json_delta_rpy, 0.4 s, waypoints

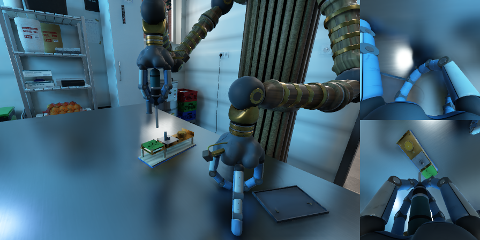R 649 -26 226, 0 1 -100, 96 27 1, 24, tips 0 -21 178, 20 1 178, -2 23 178, -23 -2 178. L 578 293 -1, 0 0 -100, 63 -77 0, 0, tips 0 8 162, 141 0 162, 0 -8 162, -141 0 162. Base. Camera 945 519 345, -57 -76 -32, -80 60 1

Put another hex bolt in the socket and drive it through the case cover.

{"right": {"position": {"x": -0.1, "y": 0.1, "z": 1.4}, "grip": 0.05, "thumb": {"thumb_x": 0.0, "thumb_y": 28.8, "thumb_z": -18.9}, "index": {"index_x": -37.9, "index_y": 0.0, "index_z": -29.0}, "middle": {"middle_x": 2.0, "middle_y": -39.0, "middle_z": -29.0}, "ring": {"ring_x": 38.1, "ring_y": 0.8, "ring_z": -28.1}}, "left": {"position": {"x": 1.6, "y": 1.8, "z": 5.0}, "thumb": {"thumb_x": 0.0, "thumb_y": -4.1, "thumb_z": -2.0}, "index": {"index_x": -10.5, "index_y": 0.1, "index_z": 7.9}, "middle": {"middle_x": 0.0, "middle_y": 6.7, "middle_z": -3.9}, "ring": {"ring_x": 11.1, "ring_y": 0.1, "ring_z": 8.5}}, "base": {"forward": 0.0, "left": -0.1, "turn_left": 0.0}}
